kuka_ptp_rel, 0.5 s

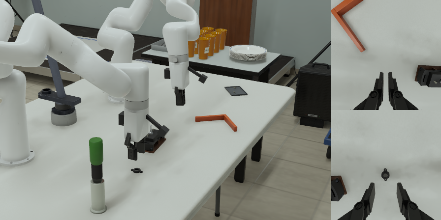R joints 117 -37 -98 134 -49 52 47, 463 -205 80, 0 0 -100, 9 -100 0, 46. L joints 101 -45 -78 144 -57 57 74, 421 190 118, 10 -3 -99, 19 -98 5, 9. Camera 1199 -1410 786, -43 82 -37, 88 47 2

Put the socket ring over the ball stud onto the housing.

L: PTP_REL {A1 -20.40, A2 -9.44, A3 -0.77, A4 3.61, A5 -7.81, A6 1.68, A7 -23.37}
L: GRIP(9.7)
